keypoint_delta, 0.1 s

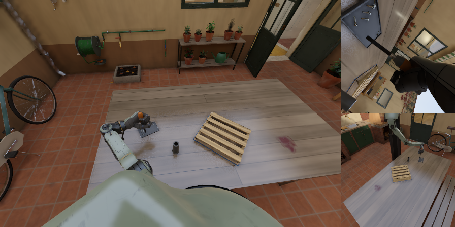R -115 663 475, 98 4 -18, 18 4 98, 0, tips 44 76 123, 27 50 77, 7 49 77, -13 45 71. Base. Head 50 50. Camera 845, 0 77 64, 100 0 0

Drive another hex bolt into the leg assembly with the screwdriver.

R486510496499503496500503495t499502499i501507494m500505496r500502498 B500500500 E499500
